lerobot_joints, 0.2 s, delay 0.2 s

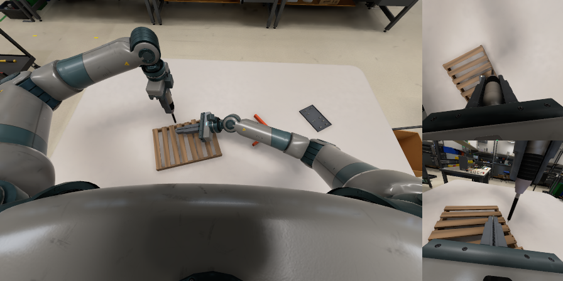R joints 34 23 -72 98 -96 28 -50, 462 163 61, 3 93 -36, 100 -3 0, 2. L joints 65 41 -70 119 -106 102 -18, 514 188 183, 0 1 -100, 100 -3 0, 36. Torso joints 769. Base. Camera 117 2 711, 42 1 -91, 2 -100 0
{"right_j1.pos": 33.8, "right_j2.pos": 23.3, "right_j3.pos": -72.2, "right_j4.pos": 98.3, "right_j5.pos": -95.8, "right_j6.pos": 28.0, "right_j7.pos": -49.7, "right_grip.pos": 2, "left_j1.pos": 64.5, "left_j2.pos": 40.9, "left_j3.pos": -70.1, "left_j4.pos": 119.5, "left_j5.pos": -105.8, "left_j6.pos": 101.6, "left_j7.pos": -18.2, "left_grip.pos": 28, "t1.pos": 768.6, "forward.pos": 0.0, "left.pos": 0.0, "turn_left.pos": 0.0}

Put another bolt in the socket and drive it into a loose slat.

{"right_j1.pos": 33.7, "right_j2.pos": 24.1, "right_j3.pos": -72.0, "right_j4.pos": 98.7, "right_j5.pos": -94.7, "right_j6.pos": 28.3, "right_j7.pos": -50.8, "right_grip.pos": 3, "left_j1.pos": 64.6, "left_j2.pos": 40.8, "left_j3.pos": -70.0, "left_j4.pos": 119.5, "left_j5.pos": -105.7, "left_j6.pos": 101.6, "left_j7.pos": -18.1, "left_grip.pos": 0, "t1.pos": 768.8, "forward.pos": 0.0, "left.pos": 0.0, "turn_left.pos": 0.0}
